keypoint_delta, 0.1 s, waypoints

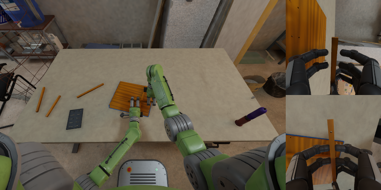R 53 708 413, -4 98 -18, -3 -18 -98, 7, tips 18 -13 128, 18 10 128, -18 11 128, -18 -12 128. L -49 698 427, 0 17 99, 1 -99 17, 26, tips 18 22 130, 18 -20 130, -18 -20 129, -18 21 130. Base. Head 0 56. Camera 1561, 0 83 56, 100 0 0

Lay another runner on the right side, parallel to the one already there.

R500500500500498493500501507t500501499i500496497m500495497r500506497 L500499500500497500501506498t500501500i500496501m500496500r500503500 B500501500 E500502
